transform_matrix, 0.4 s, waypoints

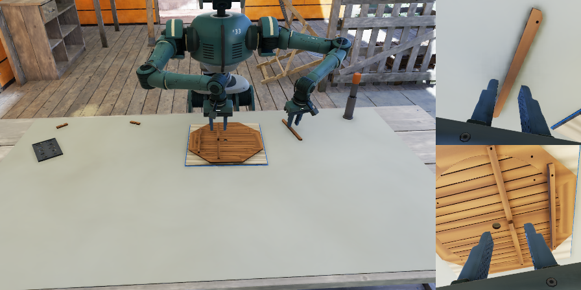R 444 -38 106, -20 1 -98, -4 -100 0, 42. L 320 303 39, -24 -8 -97, 30 -95 1, 28. Base. Camera 1610 -85 793, -83 3 -55, 5 100 -1
right matrix: 0.979 -0.042 -0.200 0.444 -0.041 -0.999 0.007 -0.038 -0.201 0.002 -0.980 0.106; gripper: 0.042
left matrix: 0.924 0.301 -0.236 0.320 0.290 -0.954 -0.080 0.303 -0.249 0.006 -0.969 0.039; gripper: 0.028
base: 0.000 0.000 0.000

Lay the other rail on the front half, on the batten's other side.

right matrix: 0.979 -0.041 -0.200 0.444 -0.041 -0.999 0.007 -0.038 -0.200 0.001 -0.980 0.106
left matrix: 0.954 0.214 -0.211 0.320 0.208 -0.977 -0.052 0.301 -0.217 0.005 -0.976 0.014
